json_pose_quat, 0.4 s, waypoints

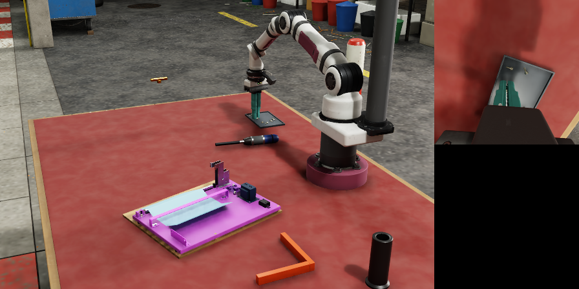R 19 -528 776, 0 0 -100, -98 -22 0, 2. Camera 795 1218 1456, -31 -87 -38, -94 34 -2
{"arm": {"position": [0.019, -0.528, 0.776], "rotation": [0.001, 0.782, -0.624, -0.001], "gripper": 0.002}}

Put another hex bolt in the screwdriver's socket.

{"arm": {"position": [0.021, -0.527, 0.781], "rotation": [-0.004, 0.781, -0.625, 0.001], "gripper": 0.000}}
